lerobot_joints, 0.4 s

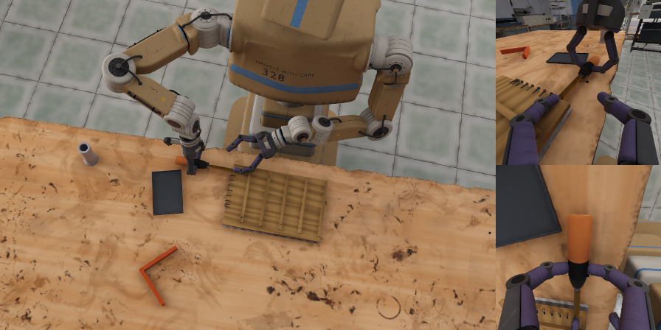R joints 102 50 -109 129 -69 -10 -11, 341 -270 14, 14 11 -98, -99 6 -13, 23, tips 0 -20 130, 0 20 130. L joints 17 7 -65 110 -5 -40 107, 310 -153 34, 43 -83 -35, -89 -45 -1, 60, tips 0 38 146, 0 -38 146. Torso joints 388. Base. Camera 995 -35 1742, -37 -4 -93, -16 99 2
{"right_j1.pos": 102.3, "right_j2.pos": 50.4, "right_j3.pos": -108.9, "right_j4.pos": 128.6, "right_j5.pos": -69.1, "right_j6.pos": -9.8, "right_j7.pos": -11.1, "right_grip.pos": 19, "right_thumb_x.pos": 0.0, "right_thumb_y.pos": -20.5, "right_thumb_z.pos": 130.3, "right_index_x.pos": 0.0, "right_index_y.pos": 19.6, "right_index_z.pos": 129.6, "left_j1.pos": 17.2, "left_j2.pos": 7.2, "left_j3.pos": -65.4, "left_j4.pos": 110.0, "left_j5.pos": -4.8, "left_j6.pos": -39.5, "left_j7.pos": 107.3, "left_grip.pos": 47, "left_thumb_x.pos": 0.0, "left_thumb_y.pos": 38.0, "left_thumb_z.pos": 145.9, "left_index_x.pos": 0.0, "left_index_y.pos": -38.2, "left_index_z.pos": 145.9, "t1.pos": 388.2, "forward.pos": 0.0, "left.pos": 0.0, "turn_left.pos": 0.0}

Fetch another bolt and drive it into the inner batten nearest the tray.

{"right_j1.pos": 102.4, "right_j2.pos": 50.7, "right_j3.pos": -108.8, "right_j4.pos": 128.3, "right_j5.pos": -68.9, "right_j6.pos": -9.5, "right_j7.pos": -11.8, "right_grip.pos": 7, "right_thumb_x.pos": 0.0, "right_thumb_y.pos": -7.6, "right_thumb_z.pos": 123.2, "right_index_x.pos": 0.0, "right_index_y.pos": -0.4, "right_index_z.pos": 116.7, "left_j1.pos": 17.2, "left_j2.pos": 7.2, "left_j3.pos": -65.2, "left_j4.pos": 109.6, "left_j5.pos": -5.3, "left_j6.pos": -39.4, "left_j7.pos": 108.1, "left_grip.pos": 48, "left_thumb_x.pos": 0.0, "left_thumb_y.pos": 37.4, "left_thumb_z.pos": 145.9, "left_index_x.pos": 0.0, "left_index_y.pos": -38.9, "left_index_z.pos": 146.7, "t1.pos": 388.1, "forward.pos": 0.1, "left.pos": 0.1, "turn_left.pos": 0.0}
